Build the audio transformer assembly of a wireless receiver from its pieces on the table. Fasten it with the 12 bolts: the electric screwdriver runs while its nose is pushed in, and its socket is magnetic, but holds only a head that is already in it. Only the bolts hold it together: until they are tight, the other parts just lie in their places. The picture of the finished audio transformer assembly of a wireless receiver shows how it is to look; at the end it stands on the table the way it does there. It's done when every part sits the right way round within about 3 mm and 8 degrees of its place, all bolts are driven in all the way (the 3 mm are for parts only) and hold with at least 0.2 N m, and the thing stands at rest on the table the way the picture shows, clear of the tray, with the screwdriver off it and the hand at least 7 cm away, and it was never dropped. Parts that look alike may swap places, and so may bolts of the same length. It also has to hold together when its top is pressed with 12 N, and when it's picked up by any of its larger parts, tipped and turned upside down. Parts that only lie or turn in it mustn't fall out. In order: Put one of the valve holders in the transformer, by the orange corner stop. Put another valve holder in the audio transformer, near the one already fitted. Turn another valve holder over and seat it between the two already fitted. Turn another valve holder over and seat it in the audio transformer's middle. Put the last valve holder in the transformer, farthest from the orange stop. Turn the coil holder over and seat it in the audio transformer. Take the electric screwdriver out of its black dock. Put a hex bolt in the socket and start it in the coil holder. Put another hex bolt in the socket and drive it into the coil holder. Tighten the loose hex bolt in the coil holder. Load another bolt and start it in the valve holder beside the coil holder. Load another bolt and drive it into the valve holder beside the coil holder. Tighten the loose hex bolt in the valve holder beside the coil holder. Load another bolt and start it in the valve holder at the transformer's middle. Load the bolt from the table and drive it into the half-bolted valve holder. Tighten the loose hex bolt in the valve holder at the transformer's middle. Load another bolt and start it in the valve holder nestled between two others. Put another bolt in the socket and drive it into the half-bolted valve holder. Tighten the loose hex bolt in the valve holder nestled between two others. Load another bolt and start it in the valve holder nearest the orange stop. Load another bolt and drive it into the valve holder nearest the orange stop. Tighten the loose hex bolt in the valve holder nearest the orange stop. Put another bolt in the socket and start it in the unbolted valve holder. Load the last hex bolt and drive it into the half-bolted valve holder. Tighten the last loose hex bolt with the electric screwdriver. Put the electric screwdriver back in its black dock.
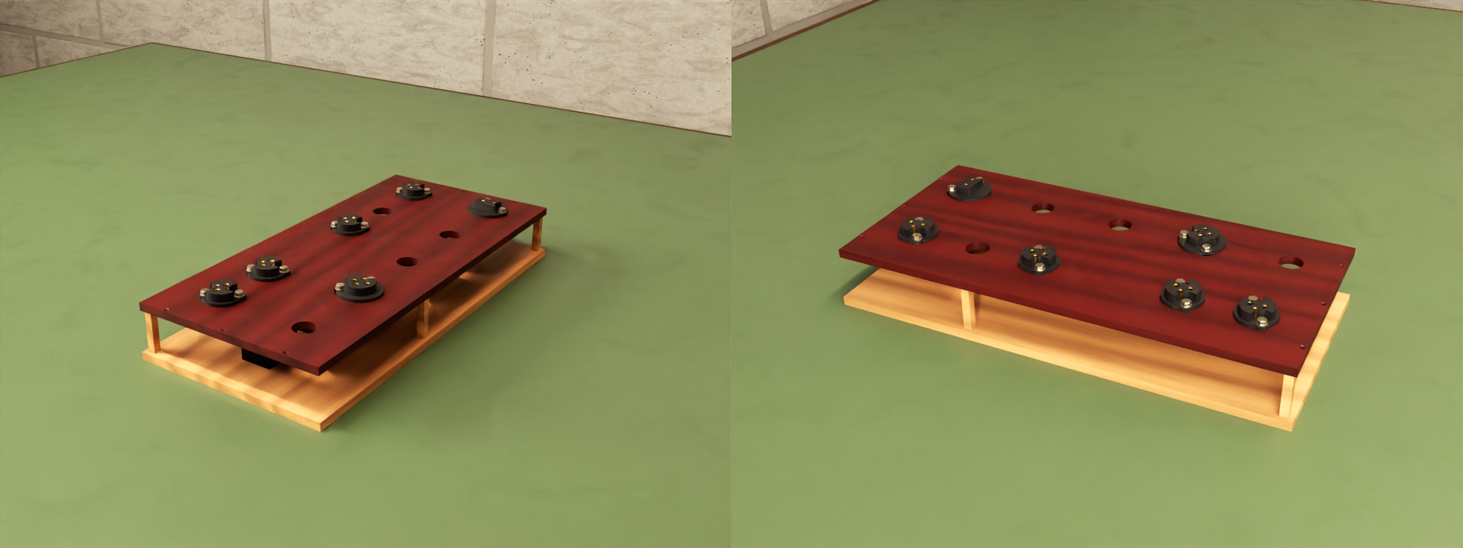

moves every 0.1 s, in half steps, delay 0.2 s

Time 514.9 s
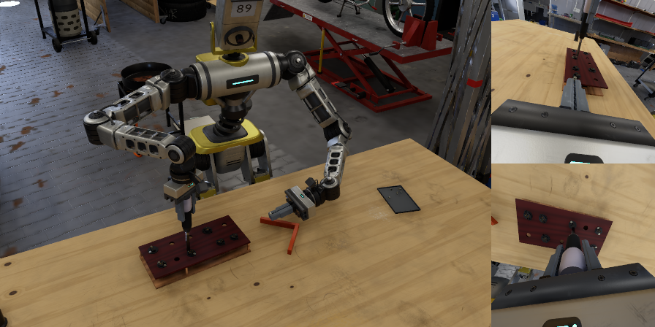C534 R455713505500600500443500418034e394663543 L516734529411520459458499591002e581711621

R499506503
R497506504
R497506504
R499496503
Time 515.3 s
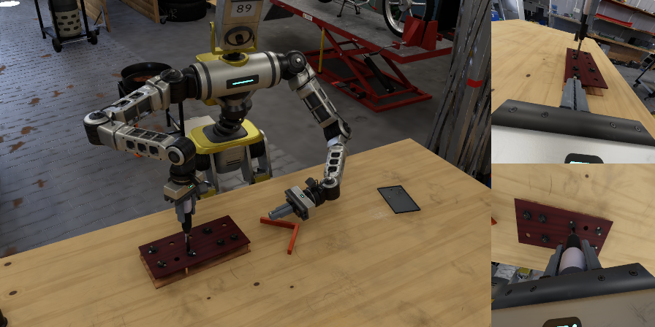C534 R455714505500600500442500418034e394663543 L516734529411520459458499591002e582711621

hold
hold
hold
hold
